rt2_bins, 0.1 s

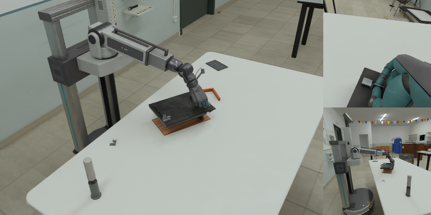R 724 53 108, 6 38 -92, 81 -56 -18, 0, tips 18 38 104, 20 53 102, 7 33 76, -8 29 69, -17 31 61. Base. Camera 1387 -1254 1103, -49 66 -57, 82 57 -4

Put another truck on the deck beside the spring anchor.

0 128 128 128 128 128 128 255 128 125 128 127 132 129 128 128 129 128 128 130 127 128 130 128 128 128
